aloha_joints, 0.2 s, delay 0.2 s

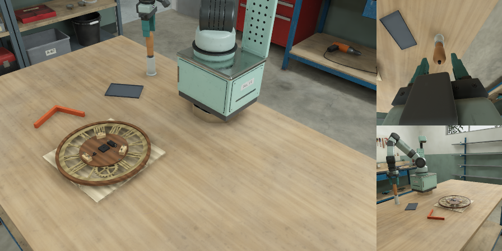R joints 141 43 65 127 -57 48 22, 0 -399 210, 0 0 -100, -87 -50 0, 58. Camera 889 698 791, -57 -54 -62, -70 71 2
[2.459, 0.750, 1.138, 2.224, -0.994, 0.836, 0.390, 0.62]

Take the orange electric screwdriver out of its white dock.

[2.352, 0.842, 0.983, 2.233, -1.165, 0.746, 0.515, 0.62]
